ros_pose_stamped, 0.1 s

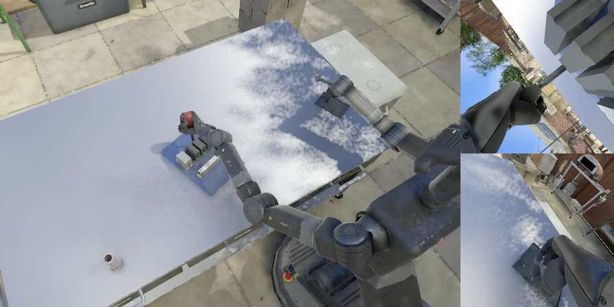R 640 -304 42, 3 10 -99, 59 -81 -6, 2, tips 17 34 106, 18 60 107, 6 43 74, -10 40 66, -21 39 59. L 770 427 148, 49 86 -16, -84 51 18, 0, tips 35 -63 103, 19 -36 70, 5 -35 70, -9 -30 65, -22 -29 64. Base. Camera 28 654 1244, 41 -28 -87, -50 -86 4
right_pose: {position: {x: 0.6397, y: -0.3044, z: 0.0422}, orientation: {x: -0.950, y: -0.308, z: -0.032, w: 0.041}}
right_gripper: {position: 0.0023}
right_thumb: {thumb_x: 0.0172, thumb_y: 0.0341, thumb_z: 0.1064}
right_index: {index_x: 0.0183, index_y: 0.0599, index_z: 0.1075}
right_middle: {middle_x: 0.0063, middle_y: 0.0430, middle_z: 0.0740}
right_ring: {ring_x: -0.0097, ring_y: 0.0399, ring_z: 0.0663}
right_little: {little_x: -0.0209, little_y: 0.0392, little_z: 0.0594}
left_pose: {position: {x: 0.7698, y: 0.4268, z: 0.1485}, orientation: {x: -0.318, y: 0.691, z: 0.376, w: 0.529}}
left_gripper: {position: 0.0000}
left_thumb: {thumb_x: 0.0351, thumb_y: -0.0628, thumb_z: 0.1032}
left_index: {index_x: 0.0195, index_y: -0.0359, index_z: 0.0703}
left_middle: {middle_x: 0.0052, middle_y: -0.0346, middle_z: 0.0699}
left_ring: {ring_x: -0.0089, ring_y: -0.0305, ring_z: 0.0651}
left_little: {little_x: -0.0215, little_y: -0.0293, little_z: 0.0636}
base: {forward: 0.0000, left: 0.0000, turn_left: 0.000}

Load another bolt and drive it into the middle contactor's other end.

right_pose: {position: {x: 0.6402, y: -0.3042, z: 0.0421}, orientation: {x: -0.950, y: -0.309, z: -0.031, w: 0.041}}
right_thumb: {thumb_x: 0.0172, thumb_y: 0.0339, thumb_z: 0.1065}
right_index: {index_x: 0.0182, index_y: 0.0599, index_z: 0.1075}
right_middle: {middle_x: 0.0063, middle_y: 0.0431, middle_z: 0.0742}
right_ring: {ring_x: -0.0097, ring_y: 0.0399, ring_z: 0.0664}
right_little: {little_x: -0.0208, little_y: 0.0388, little_z: 0.0592}
left_pose: {position: {x: 0.7694, y: 0.4276, z: 0.1437}, orientation: {x: -0.318, y: 0.689, z: 0.378, w: 0.530}}
left_thumb: {thumb_x: 0.0340, thumb_y: -0.0653, thumb_z: 0.1022}
left_index: {index_x: 0.0203, index_y: -0.0430, index_z: 0.0554}
left_middle: {middle_x: 0.0048, middle_y: -0.0446, middle_z: 0.0569}
left_ring: {ring_x: -0.0103, ring_y: -0.0424, ring_z: 0.0560}
left_little: {little_x: -0.0217, little_y: -0.0412, little_z: 0.0472}
base: {forward: 0.0000, left: -0.0001, turn_left: 0.000}
